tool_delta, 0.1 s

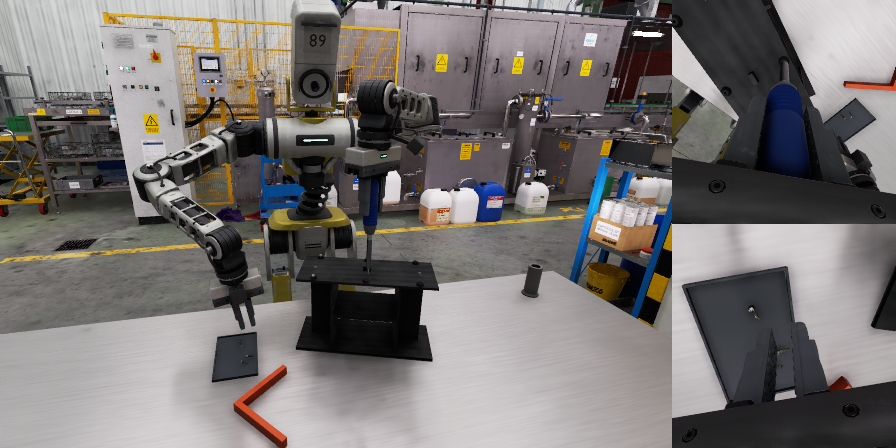R -205 501 710, 15 99 5, 94 -16 31, 14. L 73 209 685, -1 100 2, -73 0 -68, 29. Base. Camera 570, 0 34 94, 100 -1 0

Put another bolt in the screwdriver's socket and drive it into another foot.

R499486512513502482500 L500500499500500500471 B500500500
